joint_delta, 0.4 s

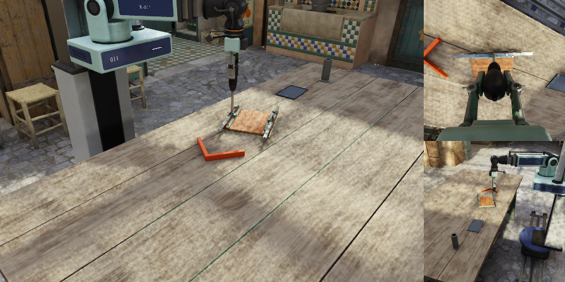R joints -25 91 19 19 0 -91 0, 501 205 193, 0 0 -100, -41 91 0, 37. Torso joints 680. Base. Camera 1292 -750 610, -60 63 -50, 73 68 0

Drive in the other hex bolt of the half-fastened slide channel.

R482501501501478495518463 B500500500
